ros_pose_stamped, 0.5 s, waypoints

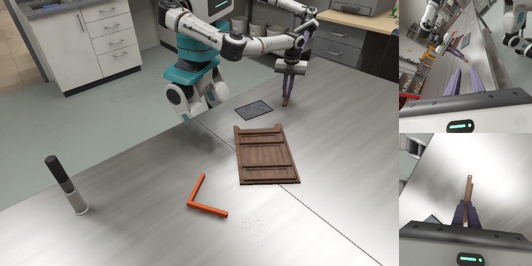R 492 1 18, 0 0 -100, 98 20 0, 11. L 439 282 124, 10 -91 -41, -77 19 -61, 27. Base. Camera 798 -1084 703, -48 61 -64, 82 56 -8
right_pose: {position: {x: 0.4916, y: 0.0009, z: 0.0179}, orientation: {x: -0.632, y: -0.775, z: 0.000, w: 0.001}}
right_gripper: {position: 0.0108}
left_pose: {position: {x: 0.4389, y: 0.2818, z: 0.1238}, orientation: {x: 0.384, y: -0.745, z: 0.510, w: 0.193}}
left_gripper: {position: 0.0269}
base: {forward: 0.0000, left: 0.0000, turn_left: 0.000}

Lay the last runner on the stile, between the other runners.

right_pose: {position: {x: 0.4950, y: -0.0125, z: 0.0597}, orientation: {x: -0.666, y: -0.746, z: -0.001, w: 0.000}}
right_gripper: {position: 0.0000}
left_pose: {position: {x: 0.4391, y: 0.2818, z: 0.1237}, orientation: {x: 0.384, y: -0.746, z: 0.509, w: 0.193}}
